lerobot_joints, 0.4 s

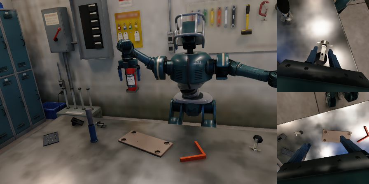R joints -16 127 35 103 -52 94 -149, 386 -328 355, 0 0 -100, 0 100 0, 110. L joints 72 66 -92 44 -62 97 -143, 390 537 32, -25 -47 -85, -88 47 0, 36. Torso joints 330. Base. Camera 1499 170 677, -88 -35 -32, -34 93 -10
{"right_j1.pos": -16.3, "right_j2.pos": 127.5, "right_j3.pos": 34.6, "right_j4.pos": 102.8, "right_j5.pos": -52.0, "right_j6.pos": 93.9, "right_j7.pos": -149.0, "right_grip.pos": 100, "left_j1.pos": 71.6, "left_j2.pos": 66.2, "left_j3.pos": -91.7, "left_j4.pos": 44.4, "left_j5.pos": -62.0, "left_j6.pos": 97.2, "left_j7.pos": -142.8, "left_grip.pos": 32, "t1.pos": 330.1, "forward.pos": 0.0, "left.pos": 0.0, "turn_left.pos": 0.0}

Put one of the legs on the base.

{"right_j1.pos": -16.3, "right_j2.pos": 127.5, "right_j3.pos": 34.6, "right_j4.pos": 102.8, "right_j5.pos": -52.0, "right_j6.pos": 93.9, "right_j7.pos": -149.0, "right_grip.pos": 100, "left_j1.pos": 70.9, "left_j2.pos": 66.8, "left_j3.pos": -91.6, "left_j4.pos": 46.0, "left_j5.pos": -61.8, "left_j6.pos": 96.1, "left_j7.pos": -142.2, "left_grip.pos": 32, "t1.pos": 330.1, "forward.pos": 0.0, "left.pos": 0.0, "turn_left.pos": 0.0}
